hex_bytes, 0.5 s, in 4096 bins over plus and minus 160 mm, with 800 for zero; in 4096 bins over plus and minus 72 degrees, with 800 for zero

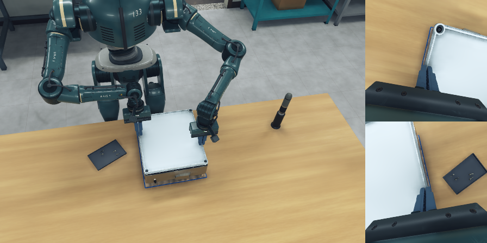R -141 1091 790, 6 97 -25, -98 0 -20, 3. L 128 1094 750, 0 100 -1, -98 0 -21, 3. Base. Camera 1978, 3 79 62, 100 -4 0

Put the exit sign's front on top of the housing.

81B7FE836800800800FFF81E80882C800800800FFF800800800
